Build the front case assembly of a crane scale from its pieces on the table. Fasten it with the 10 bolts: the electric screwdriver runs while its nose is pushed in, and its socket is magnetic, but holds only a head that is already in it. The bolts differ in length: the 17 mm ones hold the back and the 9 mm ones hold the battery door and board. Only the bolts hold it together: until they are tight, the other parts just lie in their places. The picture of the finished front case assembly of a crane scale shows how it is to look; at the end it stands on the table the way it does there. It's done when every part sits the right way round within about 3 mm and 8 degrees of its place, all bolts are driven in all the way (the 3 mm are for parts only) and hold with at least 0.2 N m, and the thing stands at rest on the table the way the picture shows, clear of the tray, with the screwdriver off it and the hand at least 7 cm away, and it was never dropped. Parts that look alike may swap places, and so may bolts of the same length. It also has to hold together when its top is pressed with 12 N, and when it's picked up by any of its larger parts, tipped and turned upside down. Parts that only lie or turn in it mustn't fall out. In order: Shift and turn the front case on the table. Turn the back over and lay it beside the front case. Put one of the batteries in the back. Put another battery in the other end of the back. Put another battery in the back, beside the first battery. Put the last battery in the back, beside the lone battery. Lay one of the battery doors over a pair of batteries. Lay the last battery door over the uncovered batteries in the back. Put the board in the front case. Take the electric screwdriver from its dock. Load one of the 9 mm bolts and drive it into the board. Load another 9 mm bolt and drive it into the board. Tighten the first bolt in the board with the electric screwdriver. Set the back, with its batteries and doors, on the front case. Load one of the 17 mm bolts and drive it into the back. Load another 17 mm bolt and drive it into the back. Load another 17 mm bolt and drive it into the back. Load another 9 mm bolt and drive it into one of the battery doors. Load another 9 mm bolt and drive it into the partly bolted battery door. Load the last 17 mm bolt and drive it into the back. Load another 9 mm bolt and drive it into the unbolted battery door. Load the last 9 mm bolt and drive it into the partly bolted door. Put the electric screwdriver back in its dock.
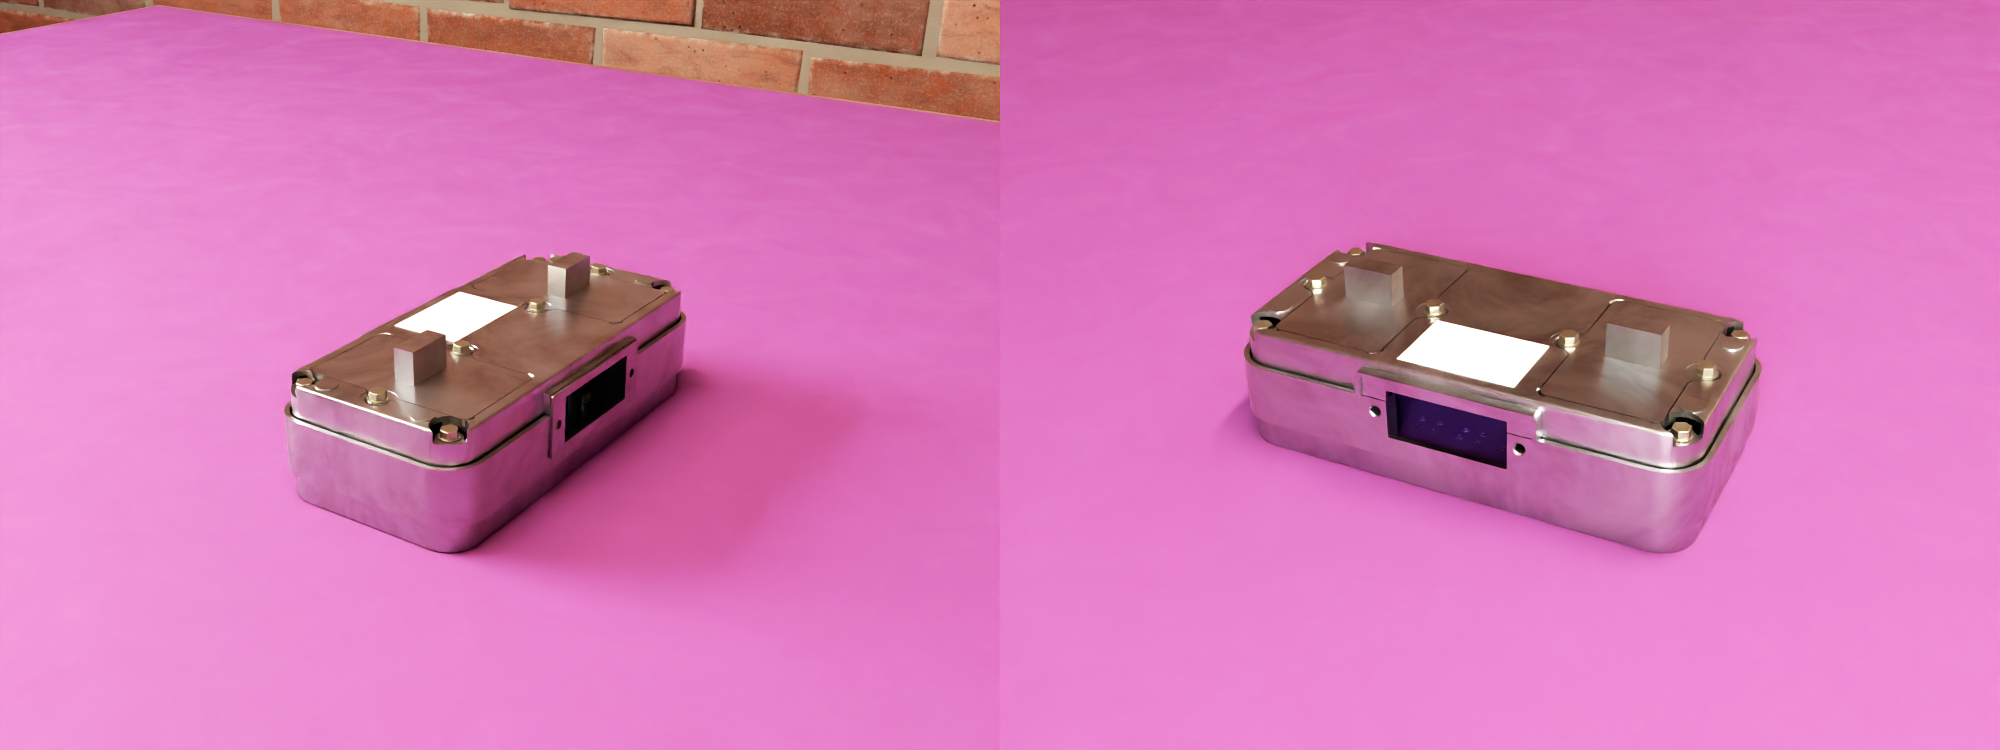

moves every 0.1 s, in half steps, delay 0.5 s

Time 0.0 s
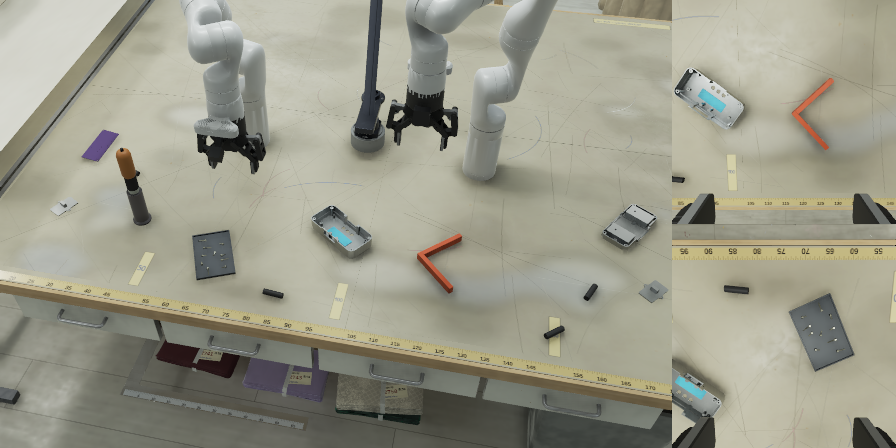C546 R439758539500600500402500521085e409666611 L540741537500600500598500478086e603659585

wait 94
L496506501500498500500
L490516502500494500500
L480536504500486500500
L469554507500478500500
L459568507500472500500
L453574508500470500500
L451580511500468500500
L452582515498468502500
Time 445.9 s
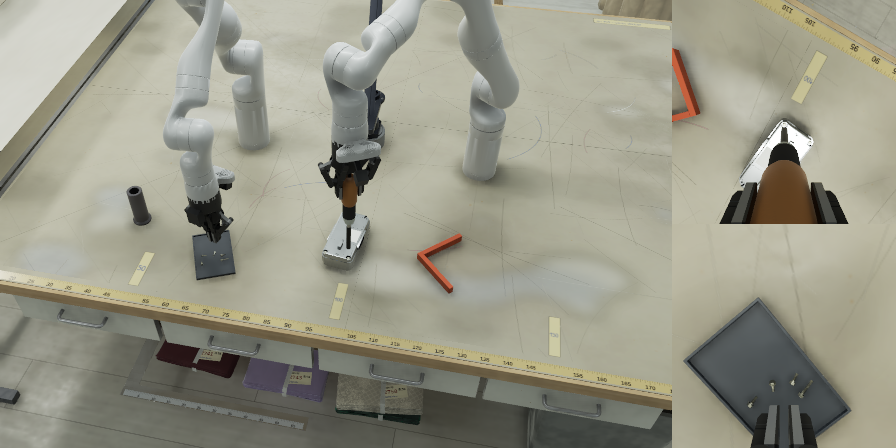C546 R419813539502600501590499456006e424675591 L503764527500600500404500473036e557668582

hold
hold
hold
hold
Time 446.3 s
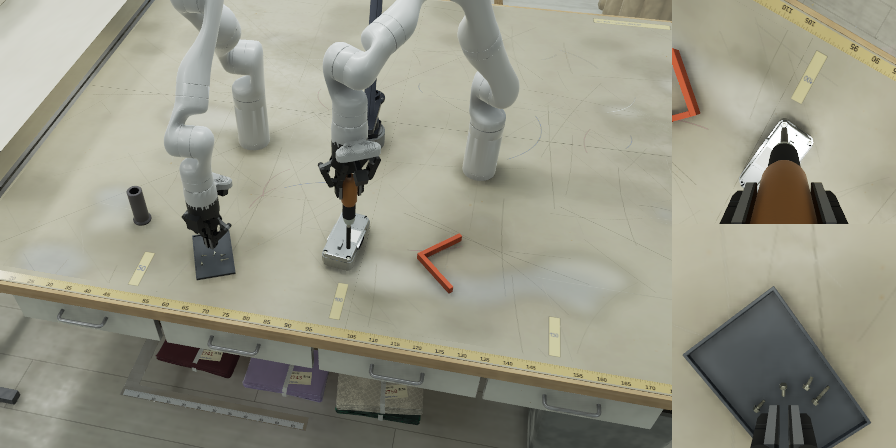C546 R418818538500600500591500459006e423677588 L503764527500600500404500473036e557668582

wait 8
R500506498
R499512494
R496522493
R495526489
R494526493
R497520497
R500516500
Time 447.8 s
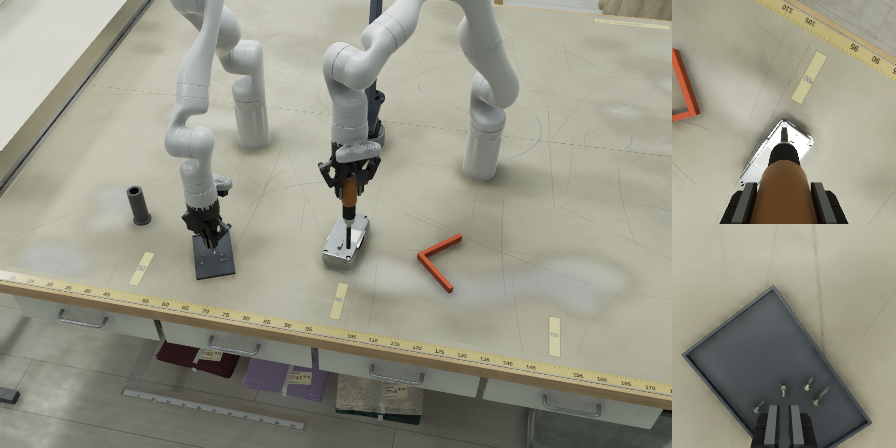C546 R418818538500600500591500459006e424677588 L503764527500600500404500473036e557668582

R503514503
R501512504
R500510500
R500508500
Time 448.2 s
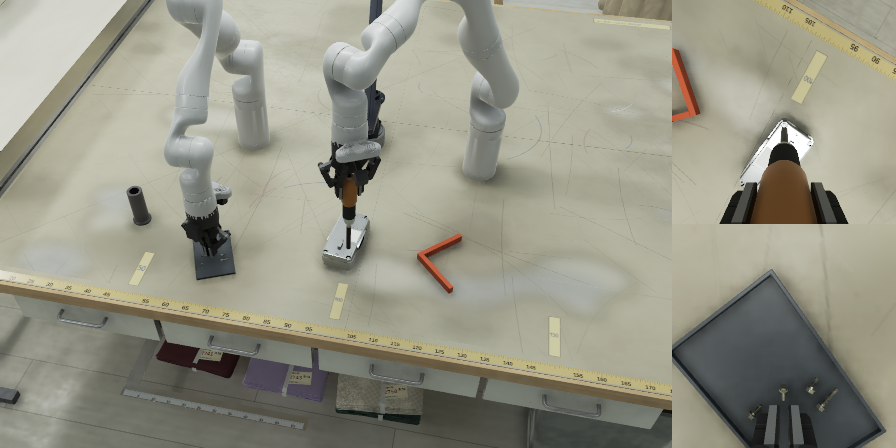C546 R417824537500600500591500459006e423681584 L503764527500600500404500473036e557668582

R500504500500500500494
hold
hold
hold
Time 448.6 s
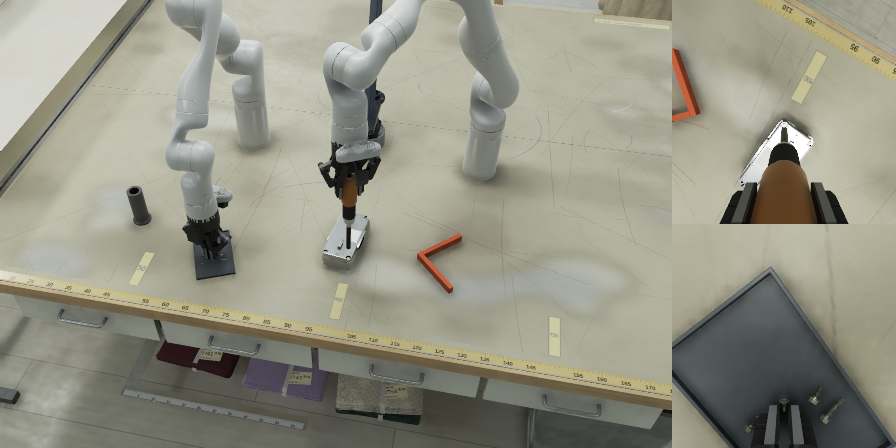C546 R417826537500600500591500459006e422682582 L503764527500600500404500473036e557668582

hold
hold
hold
hold
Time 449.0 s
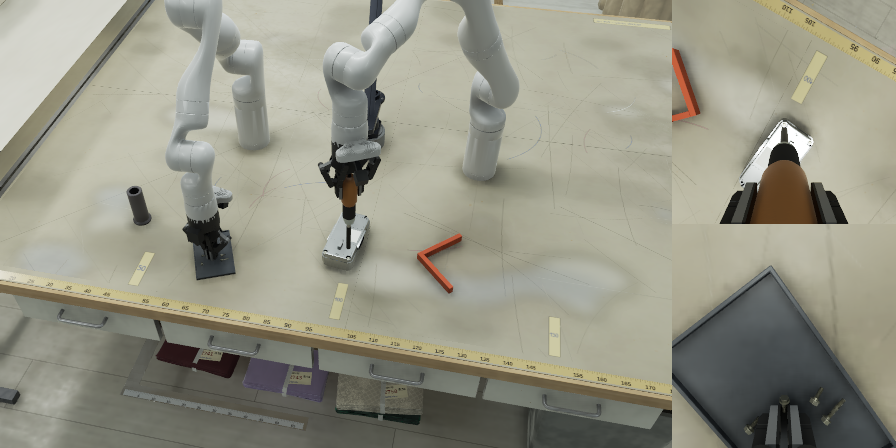C546 R417827537500600500591500459002e422682582 L503764527500600500404500473036e557668582

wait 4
R500502500
R500494500501504496500
R502480500503510487500
R510458500508520472500
R523444503514528460500 L498496502
R551450509518534451500 L495492507500504500500
R581464515523536446500 L489486515500512500500
R600474519528536443500 L482478529500522500500
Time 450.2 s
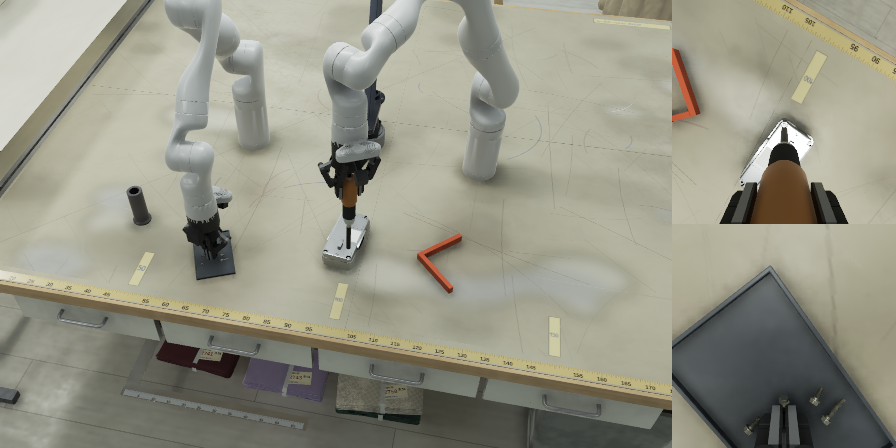C546 R417826537501600500591499458002e422682582 L503764527500600500404500473036e557668582

R606478518533536444500 L476472540500528500500
R609482519537534445500 L471470545500532500500
R609486521539530446500 L471470543500534500500
R607486520543528445500 L471468543500534500500
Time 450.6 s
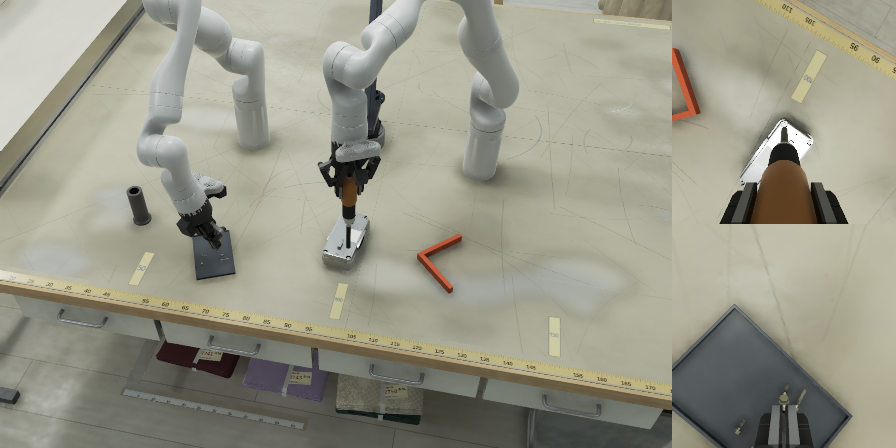C546 R423817538526596506579482441002e409682586 L503764528500600500403500474036e557668582

R606484518546524447500 L467466546500534500500
R604484518544520449500 L469468546500534500500
R598484517542516456500 L471472543500534500500
R581484515530510469500 L476482538500530500500
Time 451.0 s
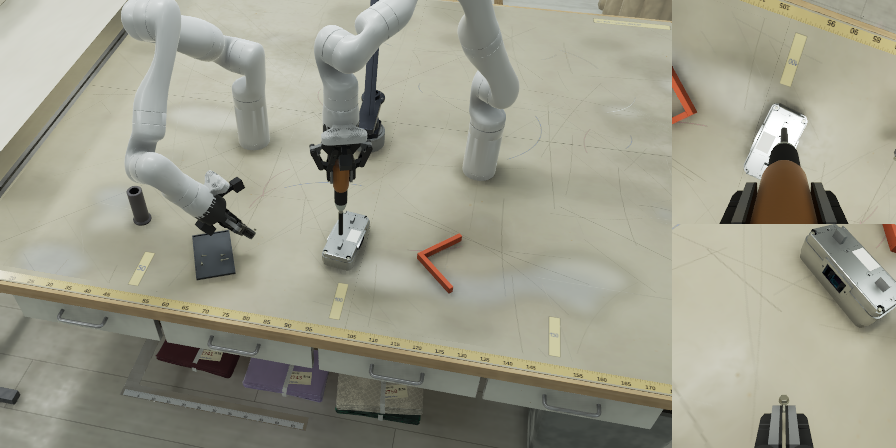C546 R444812542563576515551474418002e398692581 L498759535500600500400500494036e557667585

R562484513517504482500 L479494533502524500500
R543490511507502492500 L488508519502514500500
R530496508 L495514505
R515498503 L500512500
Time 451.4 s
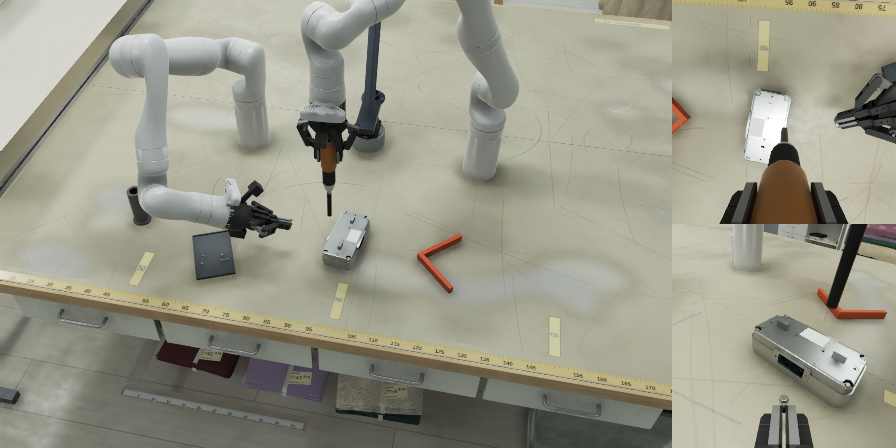C546 R469808547590537521526491404002e389714569 L490752546500600499403500522036e556666588

hold
hold
hold
hold
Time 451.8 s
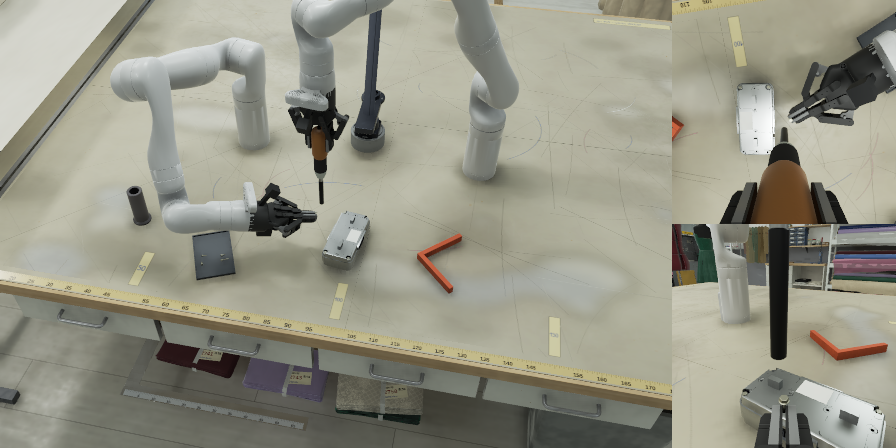C546 R481806550595524522523499403002e390718566 L487751551500600500407500537036e555667589

hold
hold
hold
hold
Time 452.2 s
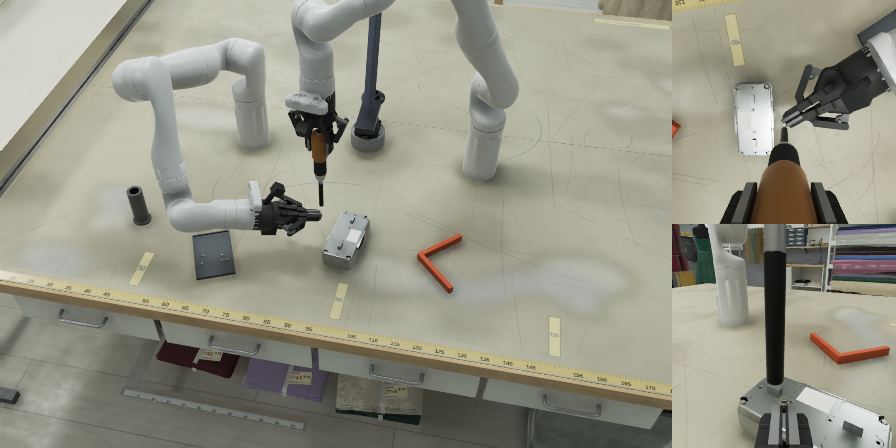C546 R483806550595524522522499403002e391717566 L487753551500600500407500537036e555667589

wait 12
L499502496
L498508492
L498512492
R500498500 L499510494
L498506498
hold
L500500500
hold
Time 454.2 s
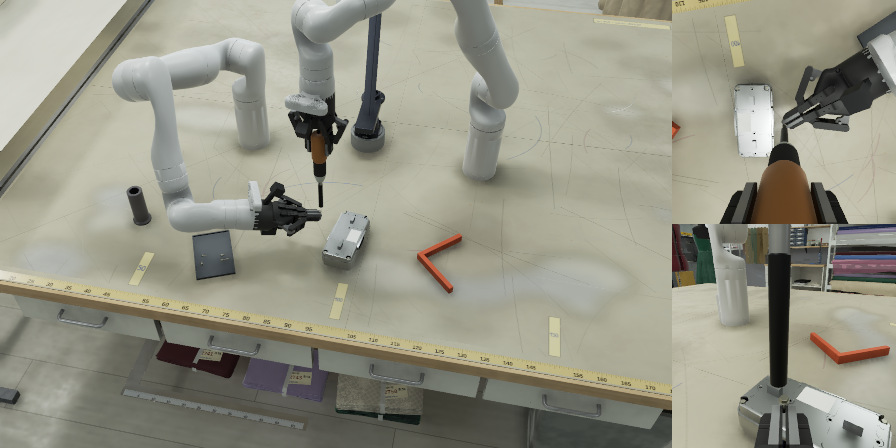C546 R483806550595524522522499403002e391717566 L486753550500600500407500536036e555667588

hold
hold
hold
hold
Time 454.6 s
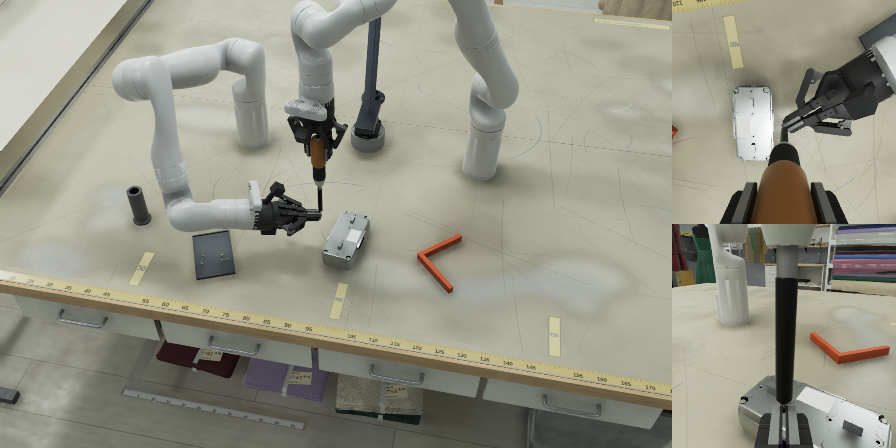C546 R483805550595524522522499403002e391717567 L486755550500600500407500536036e554667588

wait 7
L500500500498488500500
L498500500498466500500
L498500498500448500500
L500500498500442500500
L500498500498442500500
L500498502498444500500
L500498500498456500500
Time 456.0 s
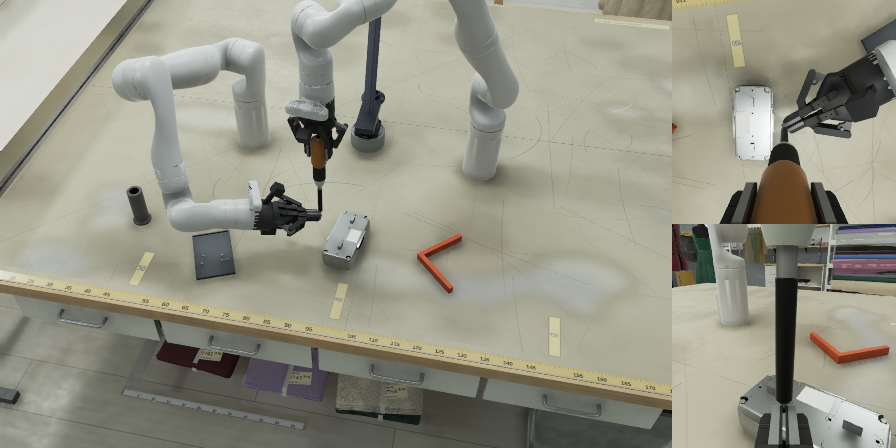C546 R482806550595525522522499403002e391717567 L486756550500600500405500530036e554667588

L502498500498478500500
hold
hold
hold
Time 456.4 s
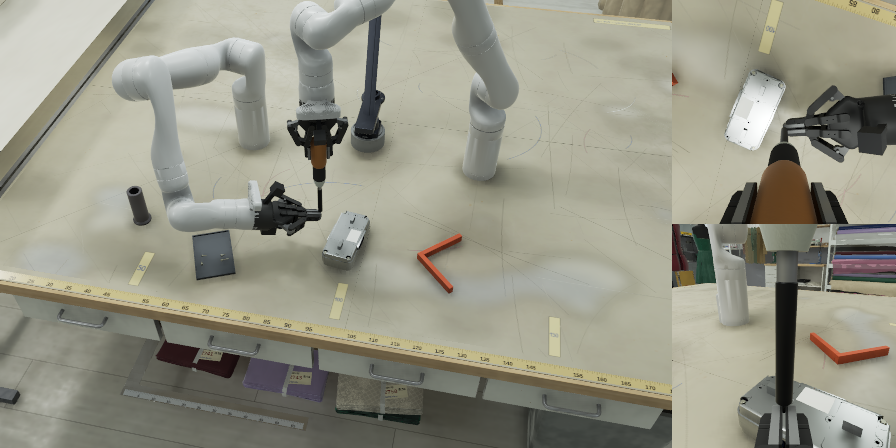C546 R483805550595524522522499403002e391717567 L486756550500600500402500483036e552667591

hold
hold
hold
hold
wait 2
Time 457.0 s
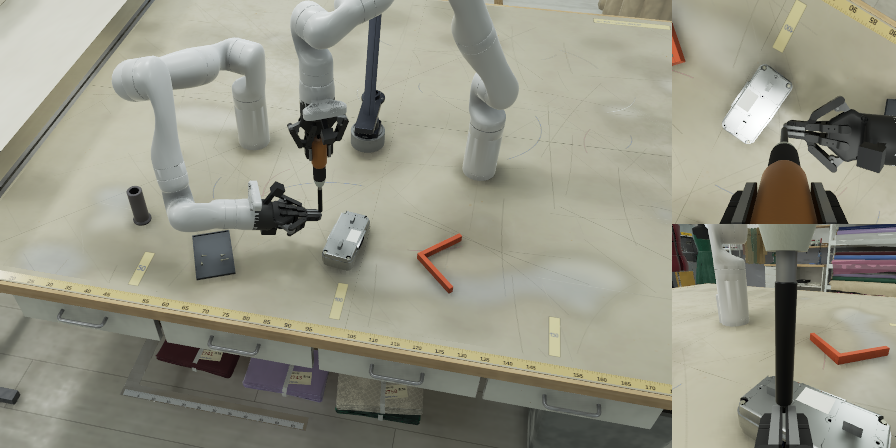C546 R483805550595524522522499403002e391717567 L486756550500600500404500473036e553667591

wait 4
R500502500502500500514
R500502500502500500506
R500500500500500500500
hold
hold
R500500500 L502498502
R498500500500500502500 L507496503
R489500506501502506500 L511496504
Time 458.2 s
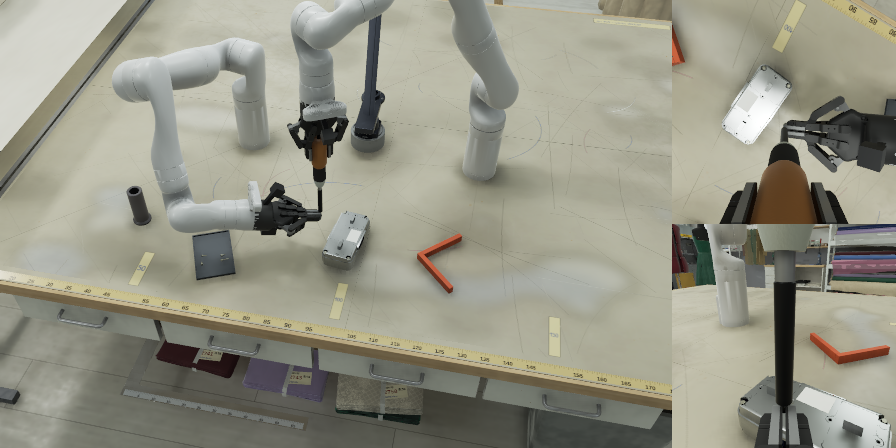C546 R483806550595524522522500403011e391718566 L486756550500600500404500473036e553667591

R480500513505508513500 L516496500
R476504513512518528500 L527500492
R488504513517524541500 L534504476
R528502498517528548500 L528514449
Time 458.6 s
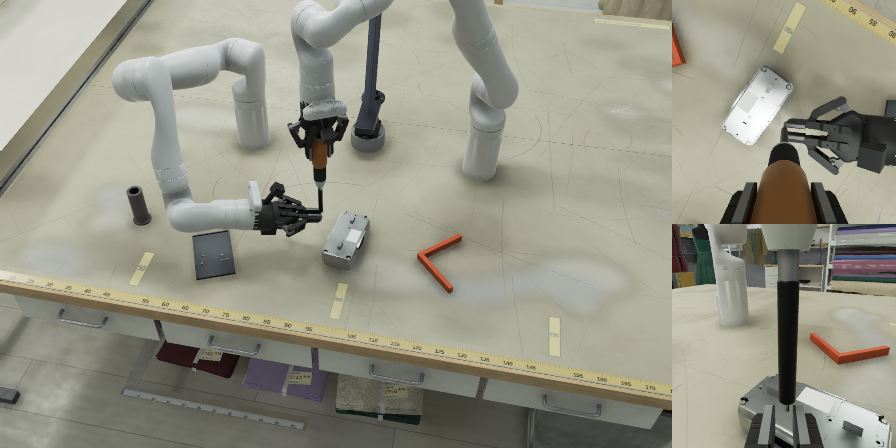C546 R483805550595524522522500403012e391717566 L487756550500600499404500473036e553667592

R564504484516530546500 L519526426502500500500
R581508478515530542500 L513532419
R575516477512528536500 L511534428
R558524483505518521500 L506532454
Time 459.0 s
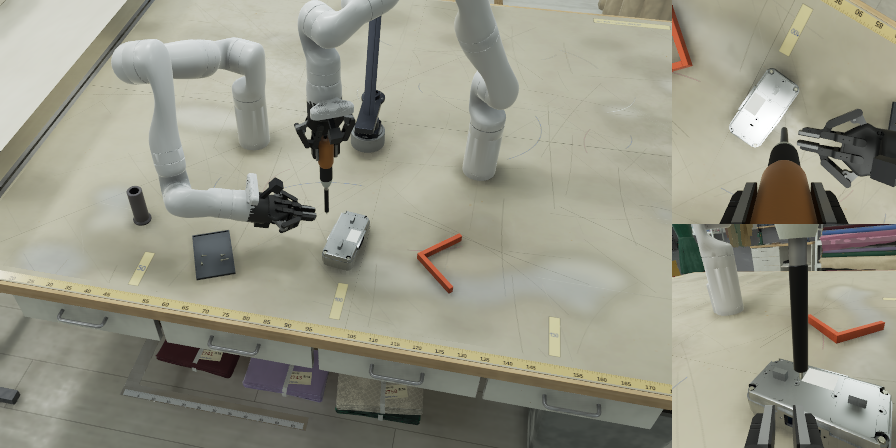C546 R479806552592537515513509401012e392709570 L491756549500600499404500473036e555665592

R533534491500508510500 L504530481e491506496
R514534497 L499524496
R508524500 L500520500
R500520500 L502510500
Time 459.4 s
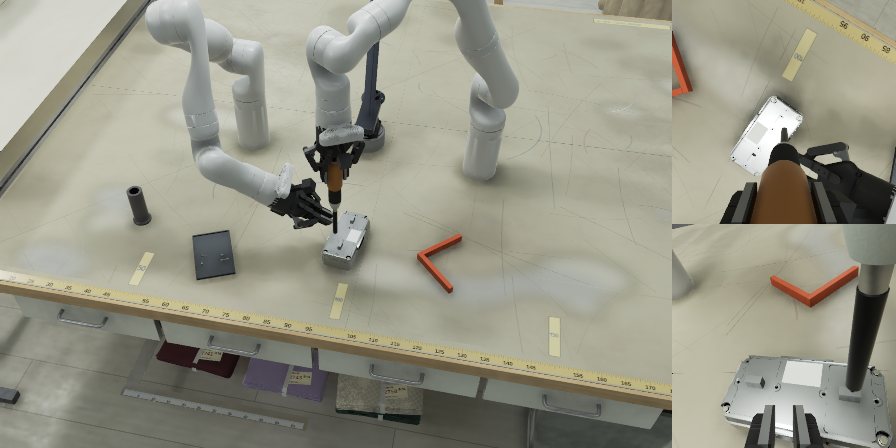C546 R492808549578563503487521403012e412689578 L495762534500600500404500473036e554668585

R499516504
R499518506
R498522509
hold
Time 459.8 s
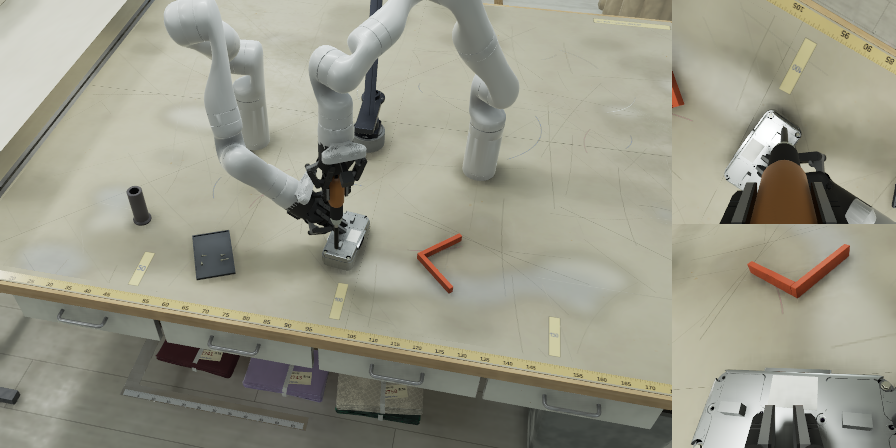C546 R498815547573568499480521404012e422689575 L496769530500600500404500473036e552671582

R498522509
hold
hold
hold
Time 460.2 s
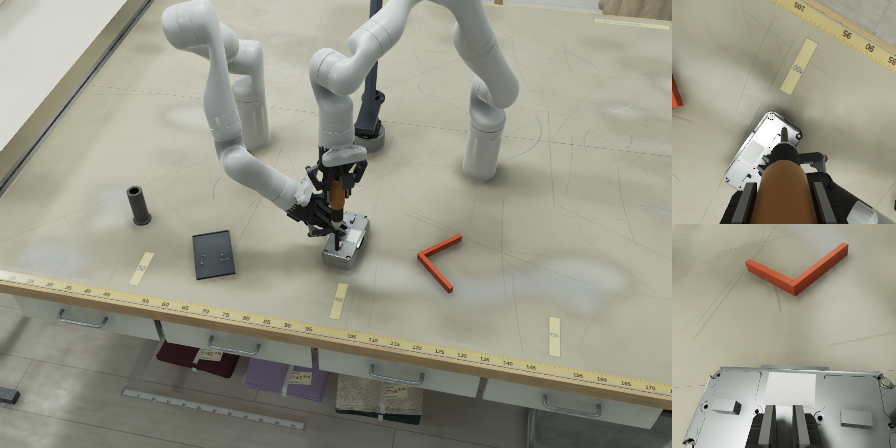C546 R498815547574568498480519404012e421689575 L496769530500600500404500473036e552671582

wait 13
L500500500
L500502498
L500504498
L500506500
L500506500
L500506500
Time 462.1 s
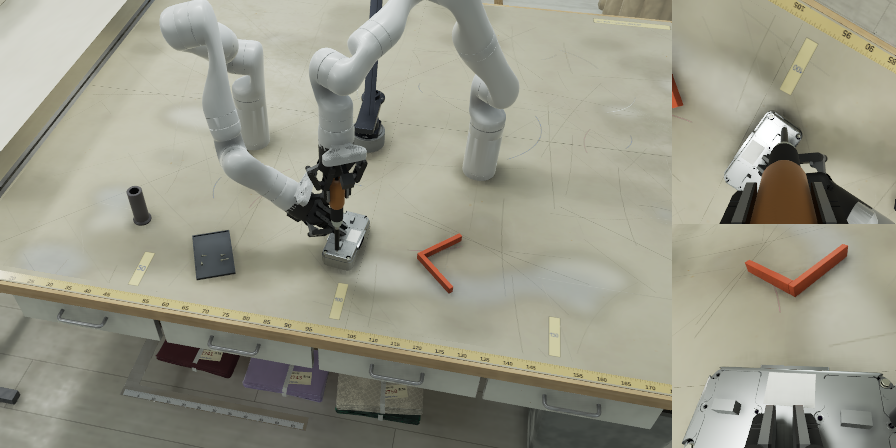C546 R498815547574567498480519404012e420690575 L496769530500600500404500473036e552671582

hold
hold
hold
hold
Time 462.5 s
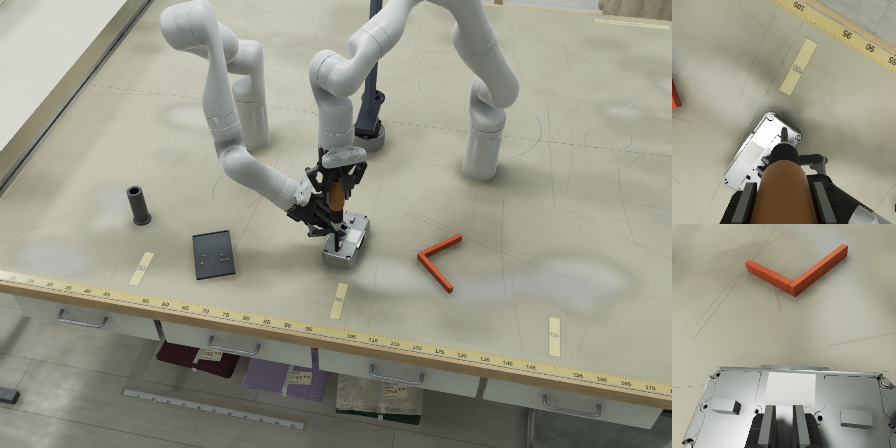C546 R498815547574567498480519404012e420690575 L496770530500600500404500473036e552671582

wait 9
L500502502
L502502502
L503500503
L503500503
hold
hold
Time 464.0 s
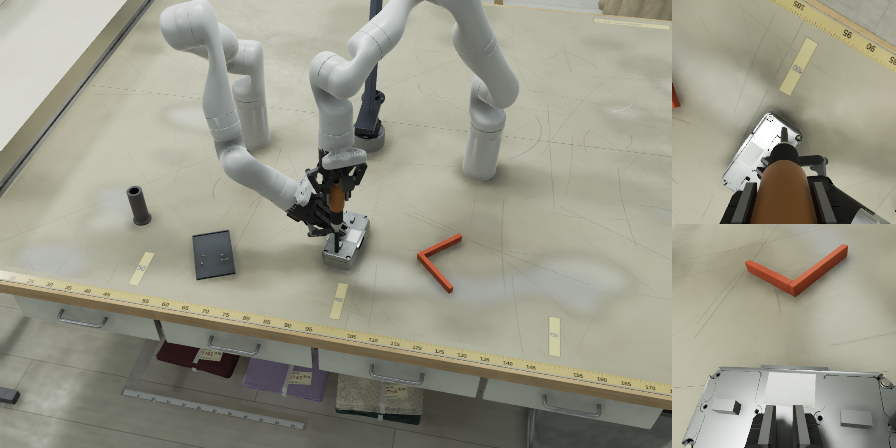C546 R498815547574567498480519404012e420690575 L496771530500600500404500473036e552671582

L500498498
hold
L500498498
hold
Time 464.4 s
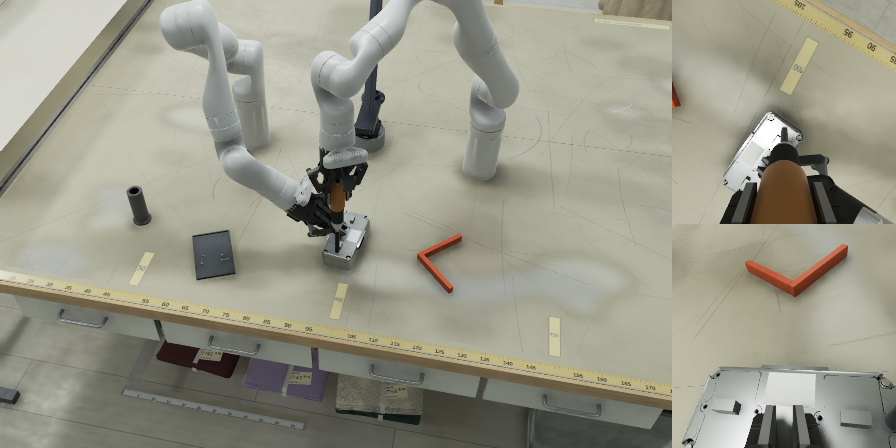C546 R498815547574567498480519404012e420690575 L497771530500600500404500473036e552670582

hold
hold
hold
hold
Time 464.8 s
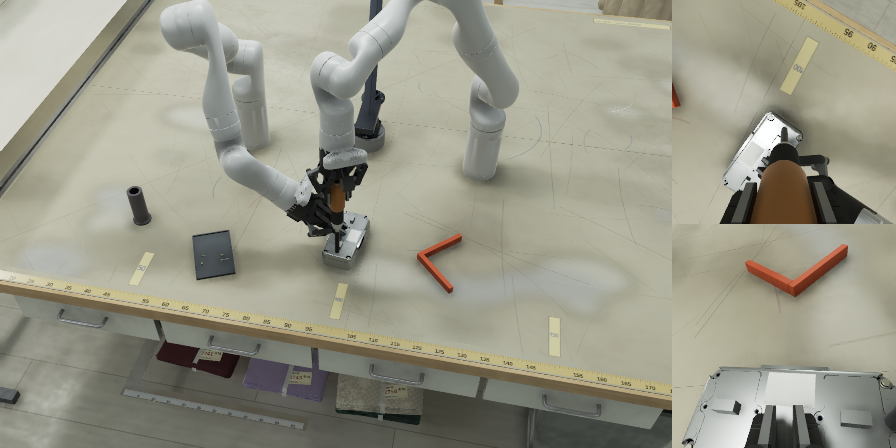C546 R498815547574567498480519404012e420690575 L496771530500600500404500473036e552670582

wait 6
L500500500
L498504500
L498506498
L498506498
hold
L500502500
hold
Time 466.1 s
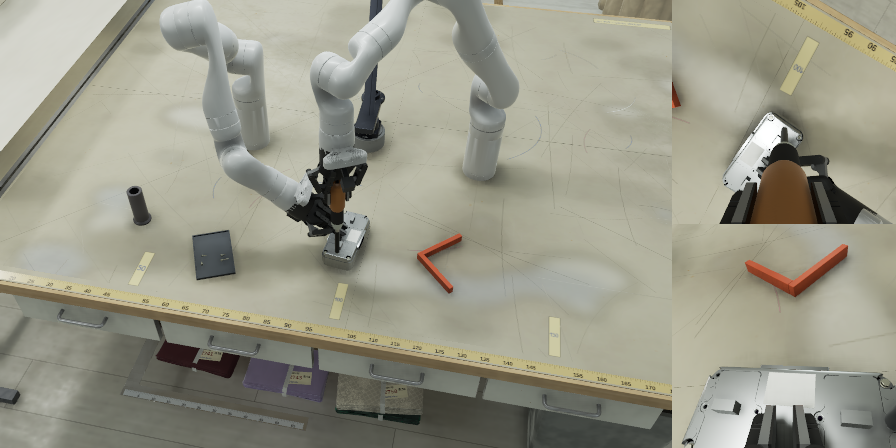C546 R498815547574567498480519404012e420690575 L496771530500600500404500473036e552671582

hold
hold
hold
hold
hold
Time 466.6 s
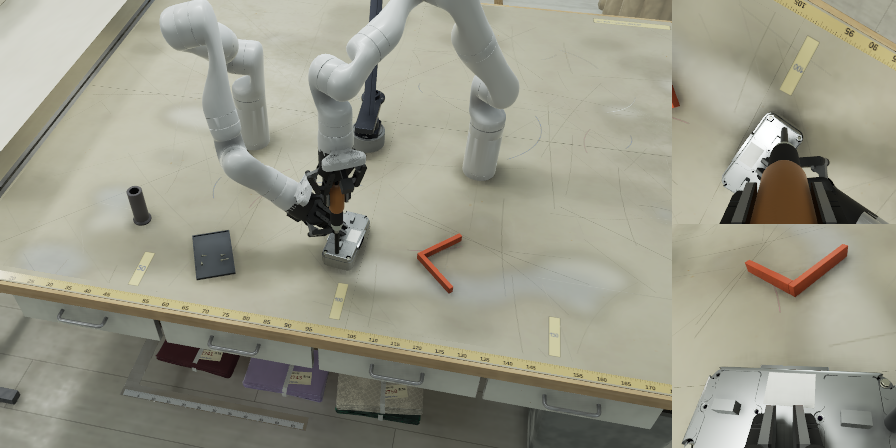C546 R498815547574567498480519404012e420690575 L496772530500600500404500473036e551671581

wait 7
L500504500
L502508502
L502510502
L504510501
hold
hold
L502508502
L500510502
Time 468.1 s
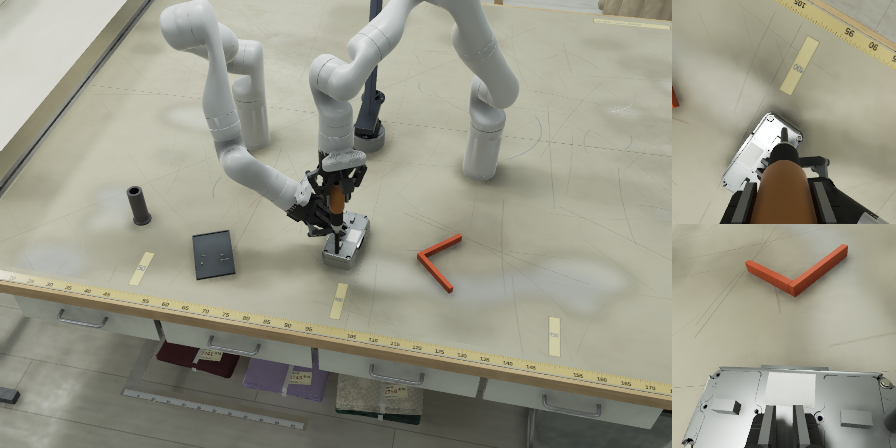C546 R498815547574567498480519404012e420690575 L496773530500600500404500473036e552671582

hold
hold
hold
hold
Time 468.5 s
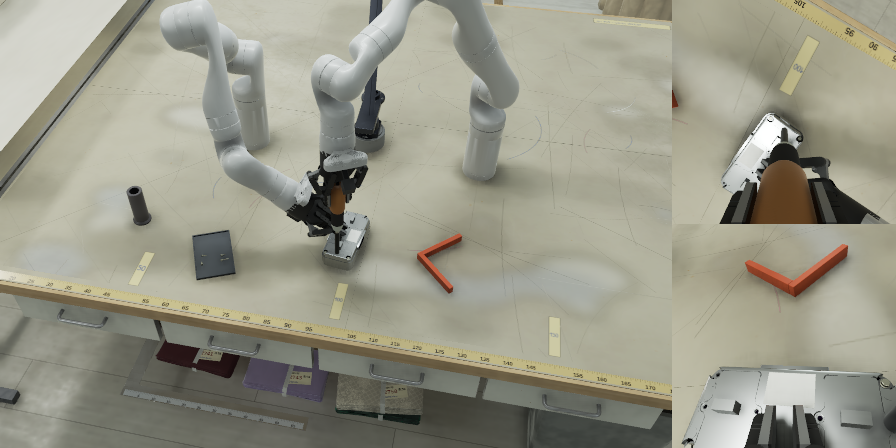C546 R498815547574567498480519404012e420690575 L497773530500600500404499473036e552671582

hold
hold
hold
L502510502
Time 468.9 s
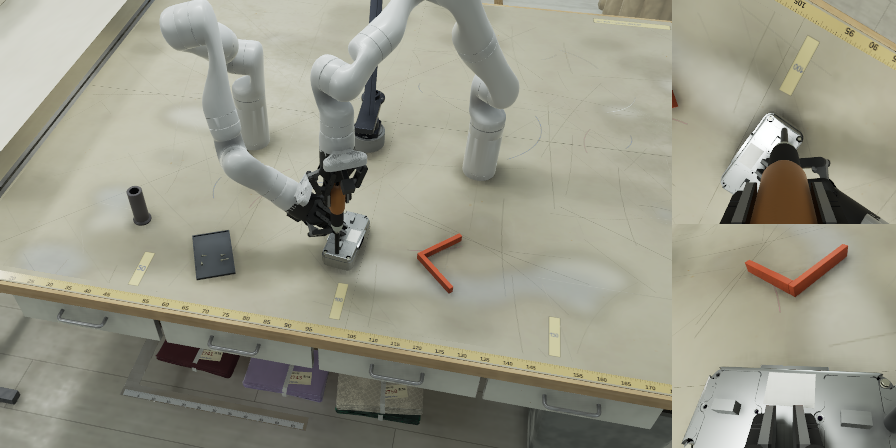C546 R498815547574567498480519404012e420690575 L496773530500600499404500473036e552671582

hold
hold
hold
L502510500
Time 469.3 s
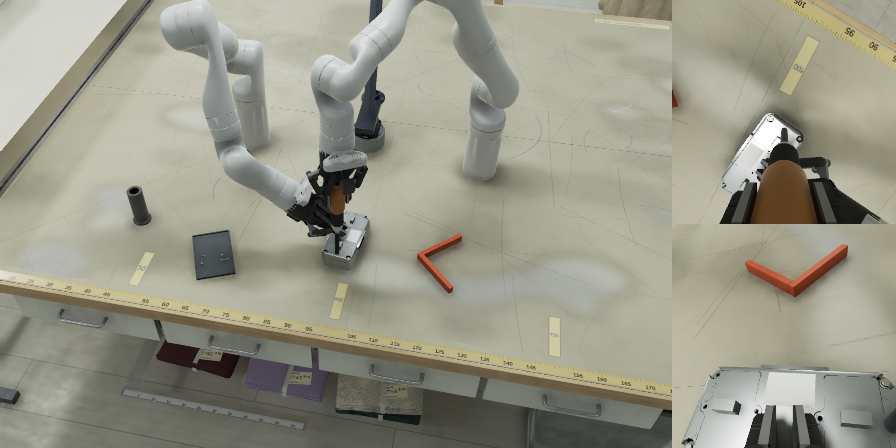C546 R498815547574567498480519404012e420690575 L496773530500600500404500473036e552671582

hold
hold
L502510502
hold
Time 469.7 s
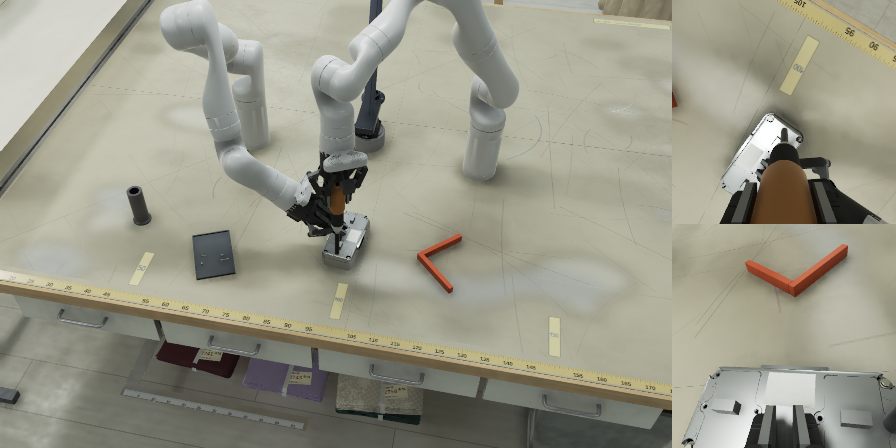C546 R498815547574567498480519404012e420690575 L497773530500600499404499473036e552671582

hold
hold
hold
L502510502
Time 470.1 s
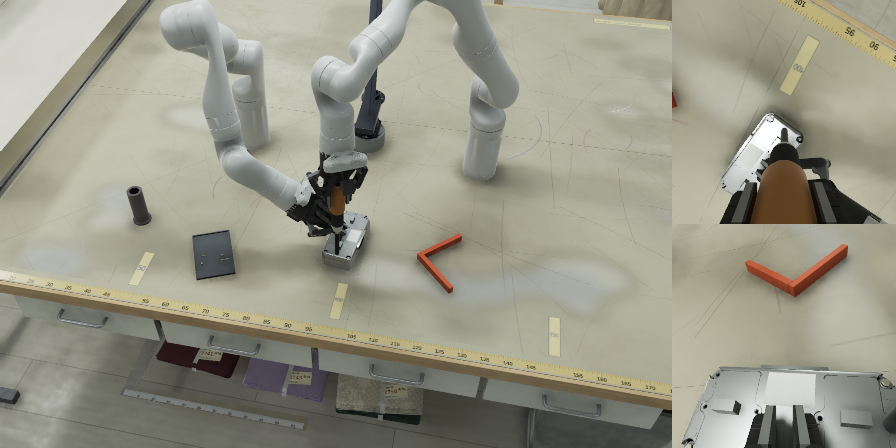C546 R498815547574567498480519404012e420690575 L497773530500600500404499473036e552671582

hold
hold
hold
hold
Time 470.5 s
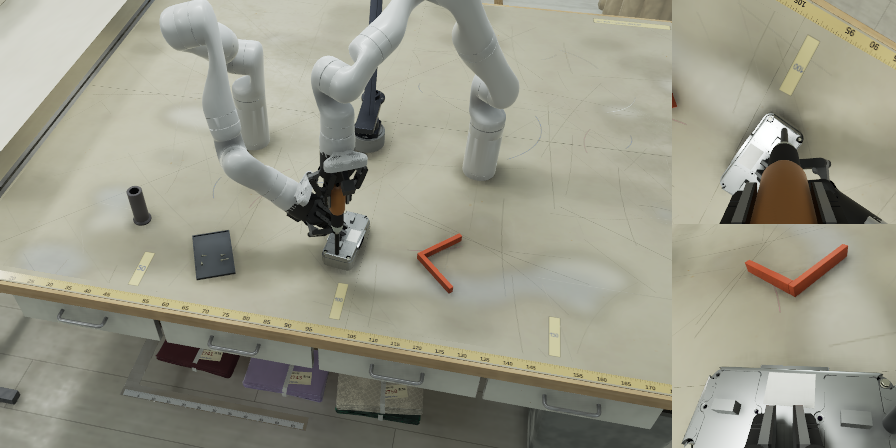C546 R498815547574567498480519404012e420690575 L497774530499600500404499473036e552671582

hold
hold
hold
hold
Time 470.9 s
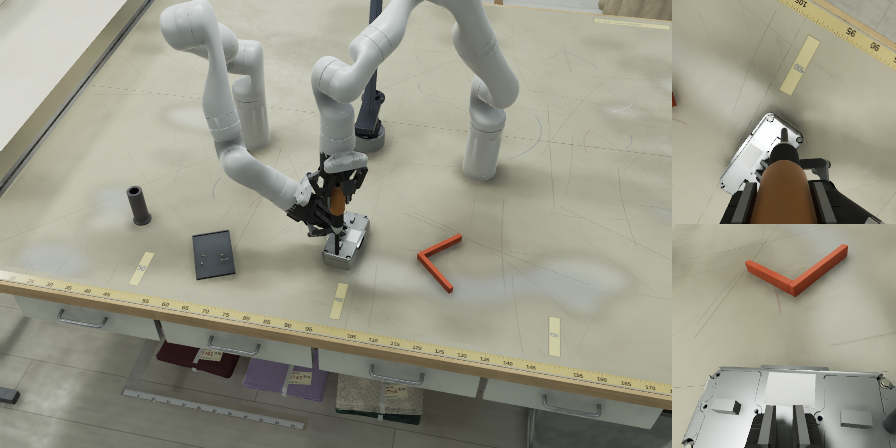C546 R498815547574567498480519404012e420690575 L497774530499600500404499473036e552671582

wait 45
L502504500
L500498498
L500490498
L500482498
L500468498
L500452498
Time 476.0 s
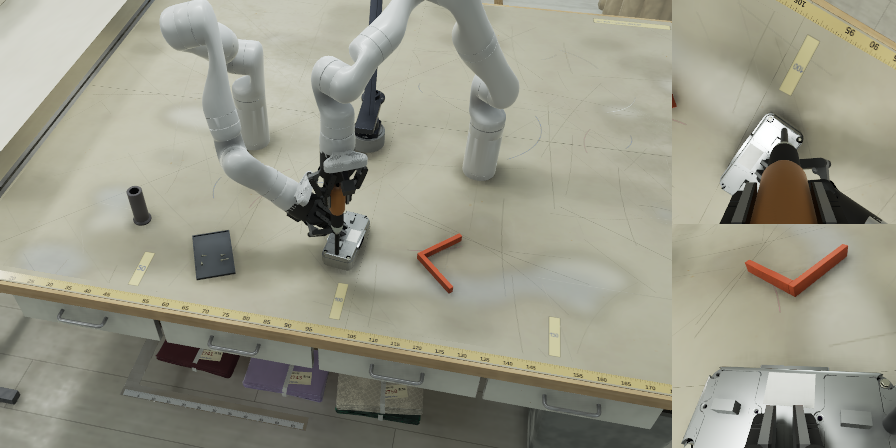C546 R498815547574567498480519404012e420690575 L497774530499600500404499473036e552671582

R497516507 L500458500
R499508504 L500468500
R494490501 L500478498
R488470501
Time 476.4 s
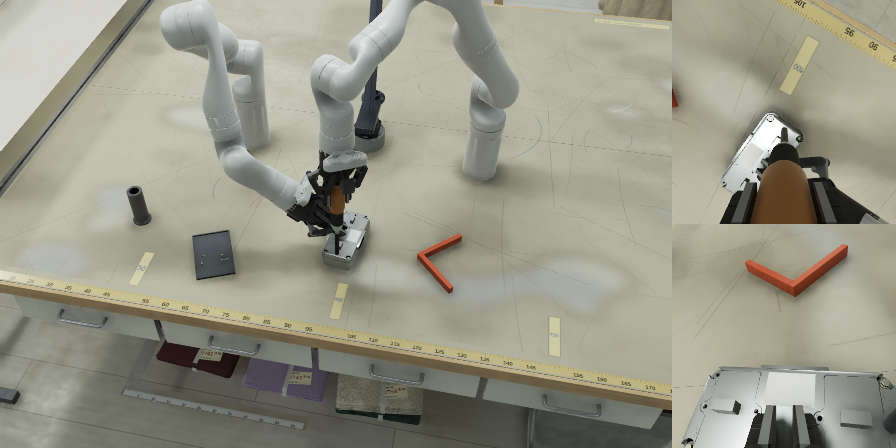C546 R498815547574567498480519404012e420690575 L496770530500600500404500473036e552671582

R477452499496490499500
R466450503489472496496
R452466504482456494500
R447482510476442491500
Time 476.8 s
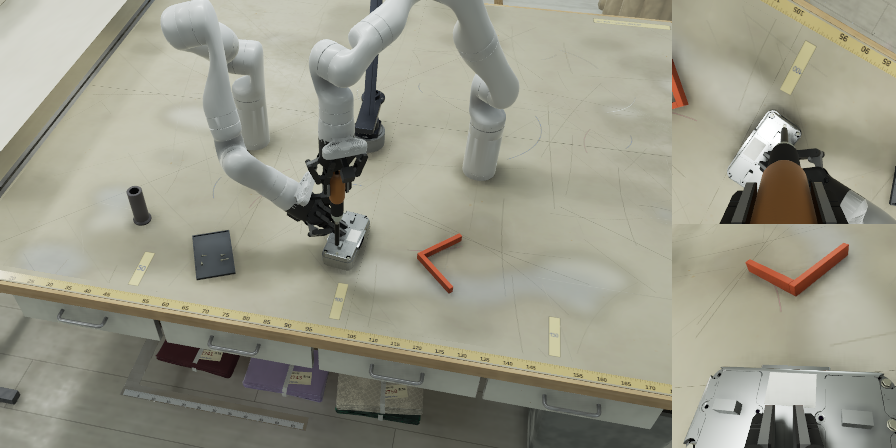C546 R498815547574568499480520404012e420690575 L496764530500600500404500473036e553670582

R441496513474434491505
R441498511472432492500
R443500510471432490500
R441502511473432489500
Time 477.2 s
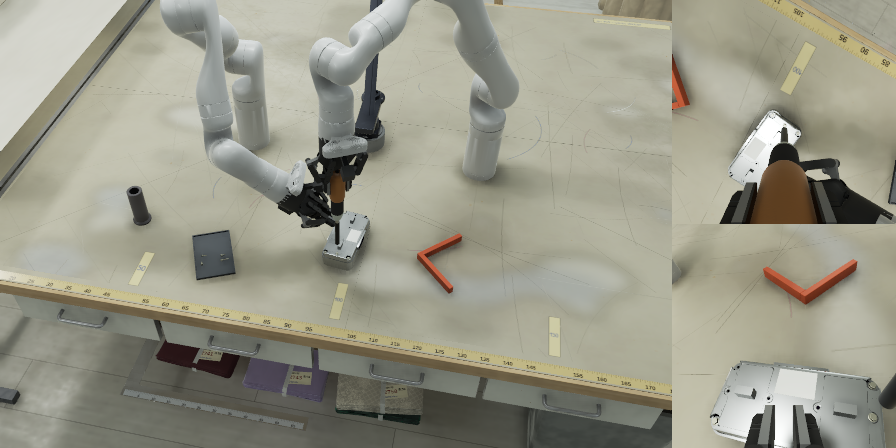C546 R491805548574566506497512401012e419684580 L496763530500600500404500473036e553670582

R441500511473432489500
R442500508472432492500
R440502507472432492500
R442502507471430490500
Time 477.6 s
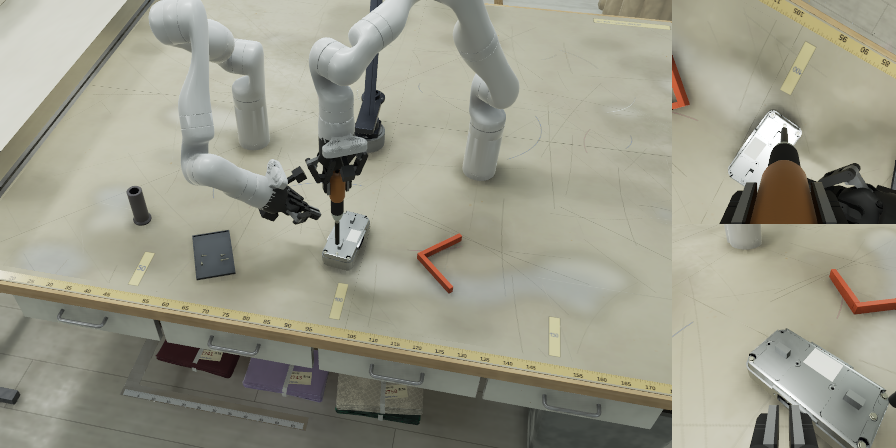C546 R479804550570566528544490411007e413690576 L496763530500600500404500473036e553670582

R440502505471432490500
R441504501472432492500
R442504496472432492500
R447504493472434492500
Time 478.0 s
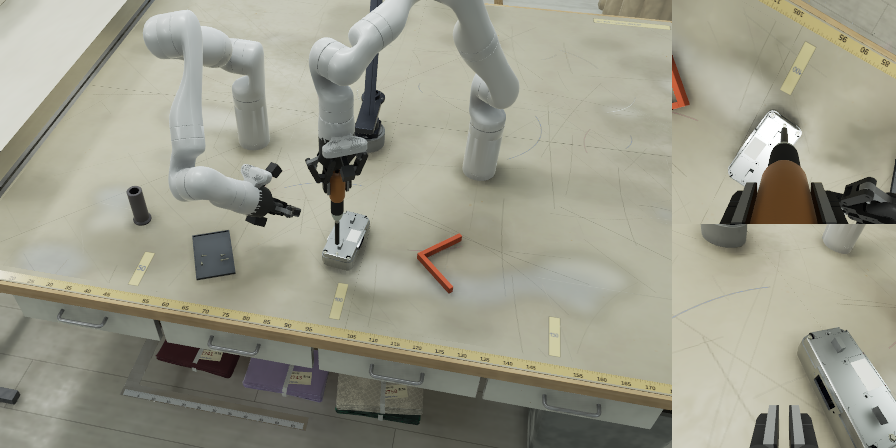C546 R468804552559568543576473440007e411694573 L496763530500600500404500473036e553670582

R447504491472434492500
R446504487472434492500e494488511
R444504488472436494500
R444506488472438494500
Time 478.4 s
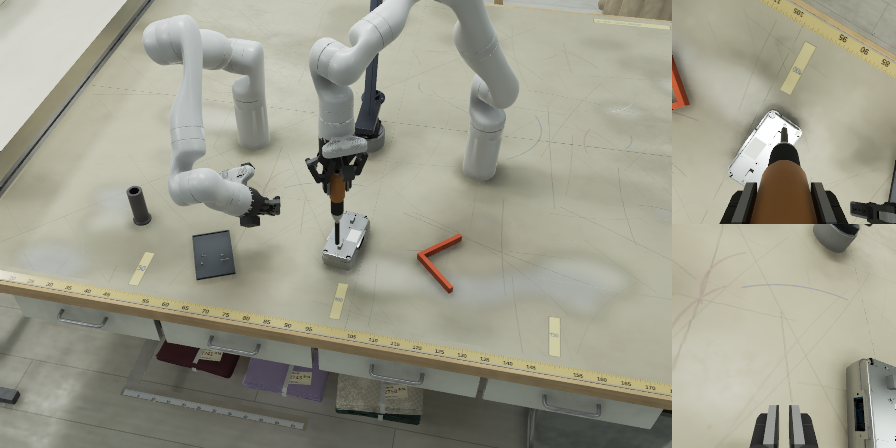C546 R454805552537576553591458497007e411697571 L496763530500600500404500473036e553670582

R448506485472436492500
R447506483472436492500
R447508481472438492500
R448508479472438492500
